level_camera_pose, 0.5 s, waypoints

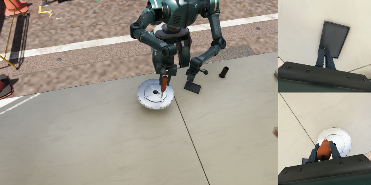R 147 870 660, -3 97 -26, -99 0 13, 32. L 382 1125 865, 0 100 0, -45 0 -89, 7. Base. Camera 1914, 0 83 56, 100 0 0
R537717415497597474401500513032 L596781466500600500455500411007 B500500500

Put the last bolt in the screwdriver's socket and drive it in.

R537716415497597474401500513000 L596781466500600500455500411008
